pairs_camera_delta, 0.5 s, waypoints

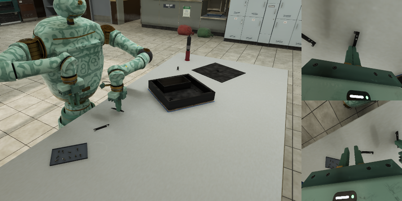R -366 18 1011, 0 87 50, 68 -37 63, 16. L -177 47 1157, -1 87 50, 47 -44 77, 0. Base. Camera 1407, 0 -87 -50

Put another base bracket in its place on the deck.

R: position x=+0 y=+0 z=+0 | L: position x=+2 y=-40 z=-21 rotation rx=+0.1 ry=+0.3 rz=+0.1 | base forward=+0 left=+0 turn_left=+0.0
